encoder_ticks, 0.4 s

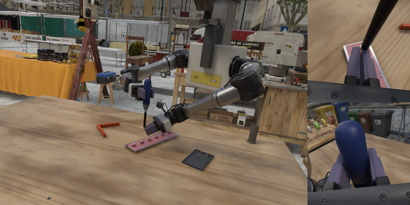R joints 66 30 -74 92 -31 17 -79, 597 34 270, 27 96 1, 96 -27 0, 31. L joints 88 25 -125 106 -3 -51 -67, 582 39 94, 80 -39 -45, -43 -90 0, 3. Torso joints 288. Base. Camera 1240 689 501, -69 -66 -28, -71 70 9
2804,2388,1201,3090,1698,2236,1152,31,3052,2333,630,3252,2010,1465,1282,3,288,0,0,2048

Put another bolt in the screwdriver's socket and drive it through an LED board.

2799,2386,1205,3087,1697,2238,1147,0,2951,2351,677,3220,1757,1393,1363,6,288,0,0,2048
